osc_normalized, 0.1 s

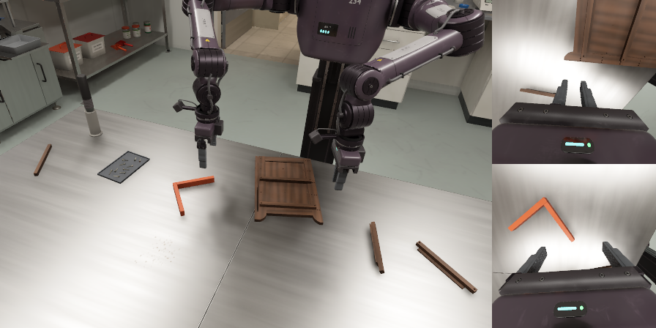R 545 -285 870, -1 -1 -100, -98 -17 1, 110. L 566 110 895, 1 0 -100, -95 -31 -1, 24. Base. Camera 1338 93 1490, -76 -24 -60, -34 94 4

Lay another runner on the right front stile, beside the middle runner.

[0.001, 0.002, 0.000, 0.000, 0.000, 0.000, -1.00, 0.042, 0.070, 0.037, 0.000, 0.000, 0.000, 0.57, 0.000, 0.000, 0.000]
